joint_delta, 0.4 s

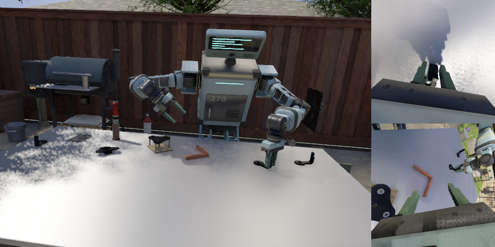R joints 91 75 -61 105 -52 73 -139, 458 -297 203, 0 75 -66, 32 63 71, 72. L joints 97 23 -75 70 69 -89 81, 602 157 26, 0 0 -100, 58 -81 0, 32. Torso joints 388. Base. Camera 1684 -258 522, -96 0 -28, -1 100 5

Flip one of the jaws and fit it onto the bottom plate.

L500500500500500500500468 B500500500
